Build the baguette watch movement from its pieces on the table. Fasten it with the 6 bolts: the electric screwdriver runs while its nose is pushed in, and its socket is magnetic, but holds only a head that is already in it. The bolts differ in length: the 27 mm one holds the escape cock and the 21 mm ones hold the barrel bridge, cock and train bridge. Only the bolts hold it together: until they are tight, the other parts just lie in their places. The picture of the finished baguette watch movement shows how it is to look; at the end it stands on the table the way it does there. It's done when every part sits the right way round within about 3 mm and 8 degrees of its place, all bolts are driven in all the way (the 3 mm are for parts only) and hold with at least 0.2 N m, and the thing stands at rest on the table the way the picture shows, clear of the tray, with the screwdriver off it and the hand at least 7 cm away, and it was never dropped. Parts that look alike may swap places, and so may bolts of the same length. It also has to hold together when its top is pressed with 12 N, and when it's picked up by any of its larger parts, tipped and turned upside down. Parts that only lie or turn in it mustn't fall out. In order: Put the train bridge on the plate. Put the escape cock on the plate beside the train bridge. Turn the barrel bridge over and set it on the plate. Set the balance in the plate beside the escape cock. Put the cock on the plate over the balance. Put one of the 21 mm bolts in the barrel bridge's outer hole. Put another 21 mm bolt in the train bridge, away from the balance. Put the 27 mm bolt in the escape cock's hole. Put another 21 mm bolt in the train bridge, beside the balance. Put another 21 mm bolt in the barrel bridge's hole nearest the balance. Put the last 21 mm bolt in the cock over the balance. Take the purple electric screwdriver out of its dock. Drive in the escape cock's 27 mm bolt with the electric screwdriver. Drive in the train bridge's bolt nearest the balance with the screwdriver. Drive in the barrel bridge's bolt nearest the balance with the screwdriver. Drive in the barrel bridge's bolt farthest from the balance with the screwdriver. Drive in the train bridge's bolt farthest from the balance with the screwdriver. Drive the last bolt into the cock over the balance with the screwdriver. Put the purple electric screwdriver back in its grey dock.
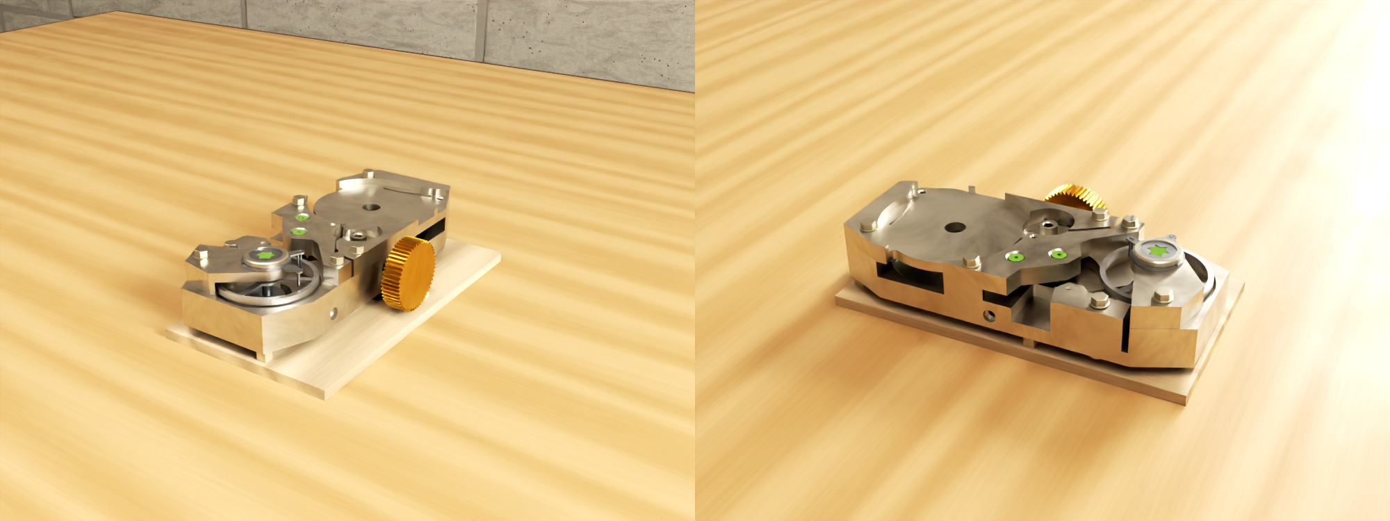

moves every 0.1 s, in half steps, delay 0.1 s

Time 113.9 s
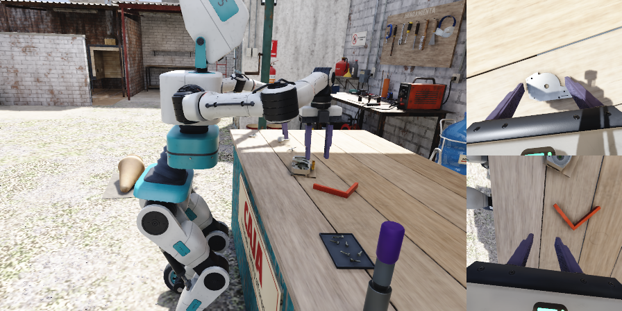C518 R572584502505600501600495504053e527529440 L580618705517599499494500400101e503537673

L500516500
L500512500
L500508500e506496496
hold
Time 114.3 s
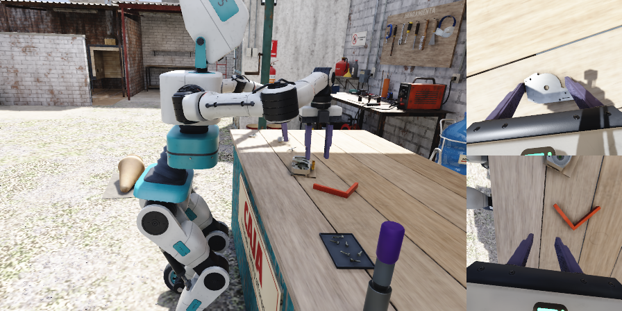C518 R572584502505600501600495504053e527529440 L580621705517599498494499400101e503539673

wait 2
L500500500500500500460
L500500500500500500460
L500500500500500500460
hold
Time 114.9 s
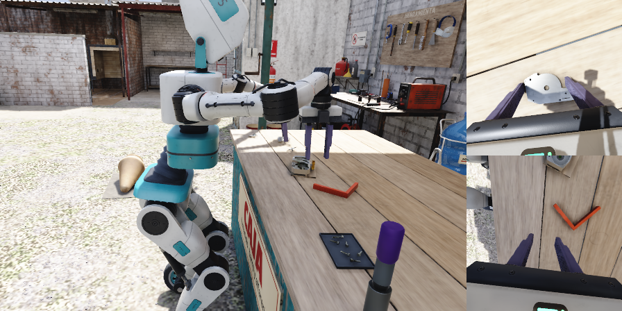C518 R572584502505600501600495504053e527529440 L580621705517599499494500400099e504538672

L500500500500500500460
L500500500500500500490
L500500500500500500490
L500500500500500500490
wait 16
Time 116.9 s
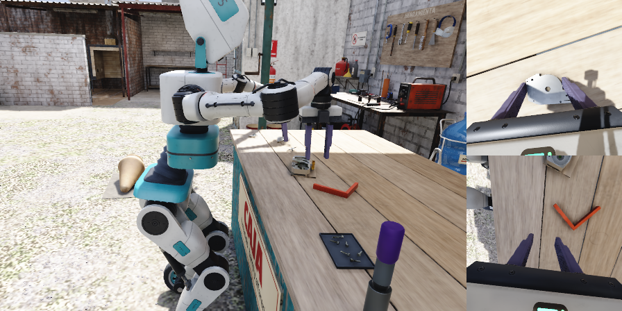C518 R572584502505600501600495504053e527529440 L580621705517599499495500400087e504538672

hold
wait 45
L500486500
L500468498
L499442484498502500500
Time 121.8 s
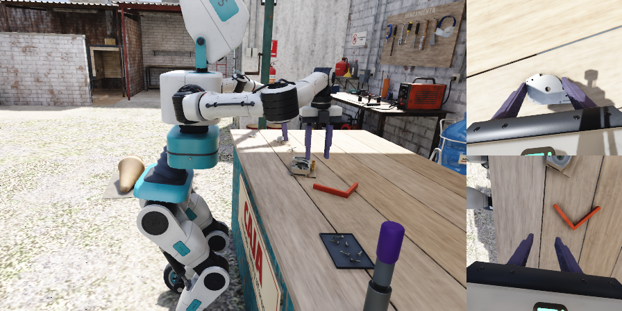C518 R572584502505600501600495504053e527529440 L580620705517599499495500400087e504537672

R500500500500500500534 L496428466496506500500
R499500514504500502500 L495434442492514500500
R496500534508502504500 L494452418484522501500
R493500554525506511500 L493464402476534497500
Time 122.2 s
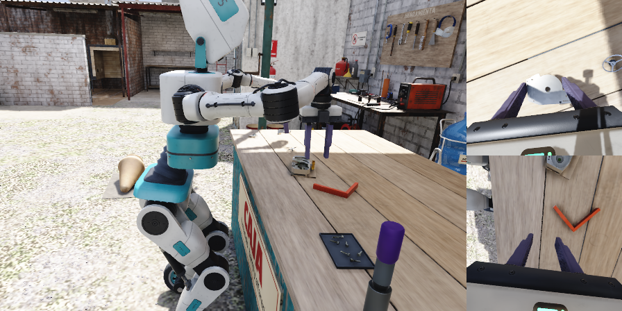C518 R572584505504600503600496504065e528529441 L580606696517598493487496401087e499532675

R490500571547510520500 L491468396468546494500
R490500571558516529500 L493472392463552490500
R491500563560520535500 L495476392461554486500
R493498558556526539500 L495478392459554480500
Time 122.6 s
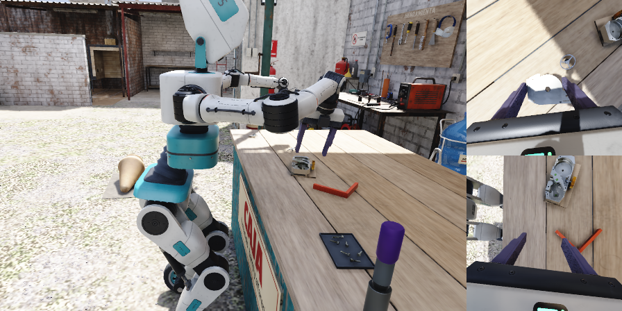C518 R570584519489592536599514496087e528536441 L578600673515592465454475415087e496532676

R493498556552530543500 L493474390459552476500e504514500
R493498558550534544500 L491474390459550472500
R495500558548540542500 L488474388458548468500
R493500558546542540500 L487474391456544464500
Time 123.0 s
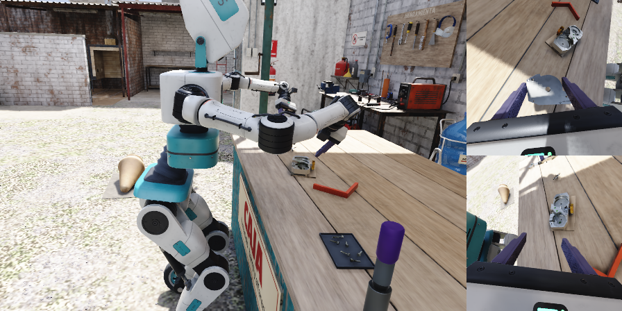C518 R569584532477565573586548485087e526548438 L576595649511574434421467449086e496535677

R493498558546544538500 L487474395456540462500
R493496558548546534500 L487474397456536460500
R493496558549548528500 L485472397454532458500e508526496
R491498561553546521500 L483472401454528456500
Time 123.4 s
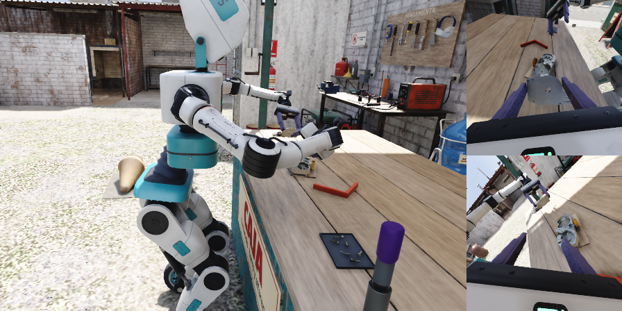C518 R567583545492530595563575481087e517562432 L573590626506546411403483485086e496542677

R493498560557542515500 L483474407456524454500
R495500568551536509500 L483476407456520454500
R498500580538526506500 L481478403454516454500
R498498576524514503500 L479480403456510456500
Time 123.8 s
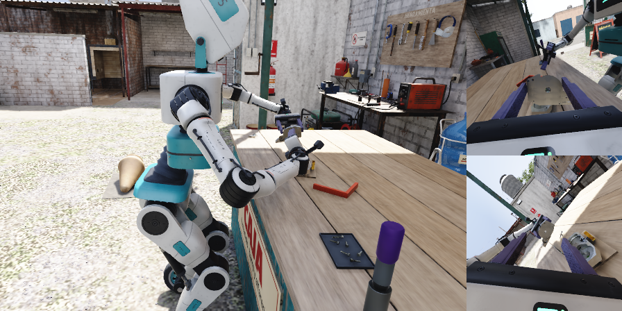C518 R566583560519493598550586496087e504583435 L569584605500512401401516502086e498550675

R499498556510506500500 L479482407462506462500e517540481
R500498532 L482484411470504469500
R499500512 L482488415481502479500
L487490431489500489500
